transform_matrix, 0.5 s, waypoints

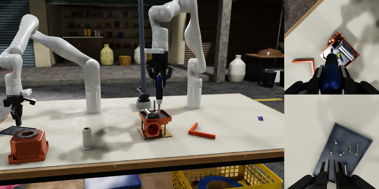R 296 -706 51, 0 0 -100, 100 3 0, 10. L 473 -5 270, 2 0 -100, -63 -77 -2, 32. Camera 1592 -265 513, -96 15 -25, 16 99 0
right matrix: -0.033 0.999 0.003 0.296 0.999 0.033 0.001 -0.706 0.001 0.003 -1.000 0.051; gripper: 0.010
left matrix: 0.773 -0.635 0.024 0.473 -0.635 -0.773 0.000 -0.005 0.019 -0.015 -1.000 0.270; gripper: 0.032

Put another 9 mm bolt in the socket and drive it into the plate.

right matrix: -0.033 0.999 0.003 0.295 0.999 0.033 0.001 -0.705 0.001 0.003 -1.000 0.029
left matrix: 0.772 -0.635 0.024 0.472 -0.635 -0.773 -0.002 -0.004 0.019 -0.014 -1.000 0.264; gripper: 0.000
